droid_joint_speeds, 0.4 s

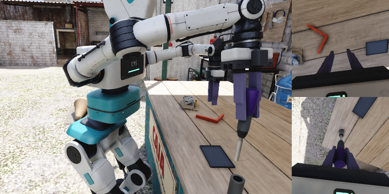R joints 116 19 -102 50 -81 99 -111, 625 -230 291, 18 -15 -97, 65 76 0, 36. L joints 106 48 -96 99 -81 91 79, 484 237 162, 6 0 -100, 47 -88 3, 50. Torso joints 273. Base. Camera 592 -759 479, -42 85 -31, 89 45 3

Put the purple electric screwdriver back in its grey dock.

[-0.10, 0.03, -0.15, 0.04, 0.02, -0.19, 0.00, 0.80, 0.00, 0.00, 0.00, 0.00, 0.00, 0.01, 0.00, 0.61, -0.003, 0.000, 0.000, 0.000]
